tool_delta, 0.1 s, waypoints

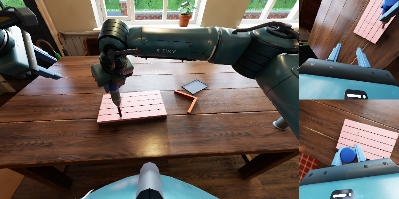R -136 256 356, -30 87 39, 80 0 61, 34. L -298 173 339, 11 77 63, 38 56 -74, 48. Base. Head 0 42. Camera 450, 0 67 74, 100 0 0

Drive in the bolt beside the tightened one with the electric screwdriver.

R524511499500500501486 L500500500500501500500 B499500500 E500501
